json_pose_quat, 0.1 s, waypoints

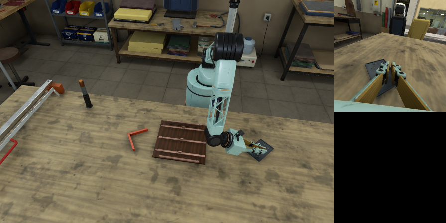R 661 -214 48, 54 72 -42, 80 -60 0, 6. Base. Camera 912 -1122 1120, -56 45 -70, 63 78 0
{"arm": {"position": [0.661, -0.214, 0.048], "rotation": [0.240, -0.755, -0.376, -0.481], "gripper": 0.006}, "base": [0.000, 0.000, 0.000]}

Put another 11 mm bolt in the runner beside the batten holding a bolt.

{"arm": {"position": [0.640, -0.240, 0.091], "rotation": [0.193, -0.806, -0.369, -0.421], "gripper": 0.007}}
